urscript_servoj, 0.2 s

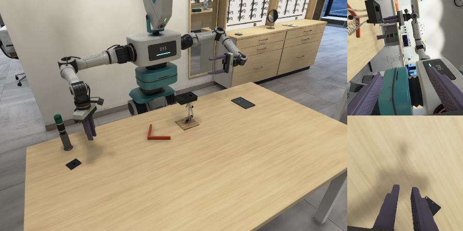R joints 105 90 -107 90 -90 88 -47, 369 -571 126, -1 0 -100, 73 -68 0, 22. L joints 27 95 -53 101 -1 91 -27, 286 280 277, -15 -99 -1, 0 -1 100, 85. Torso joints 335. Base. Camera 1342 -708 784, -71 46 -53, 56 83 -3
servoj([1.8270, 1.5687, -1.8741, 1.5668, -1.5653, 1.5306, -0.8219]) # right
rq_move(211) # right
servoj([0.4656, 1.6517, -0.9228, 1.7549, -0.0236, 1.5868, -0.4636]) # left
rq_move(85) # left
set_torso([0.335])
set_base([0.000, 0.000, 0.0000])

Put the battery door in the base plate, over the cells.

servoj([1.7700, 1.5616, -1.8880, 1.4168, -1.5548, 1.4599, -0.7639]) # right
rq_move(203) # right
servoj([0.4651, 1.6535, -0.9240, 1.7562, -0.0221, 1.5858, -0.4670]) # left
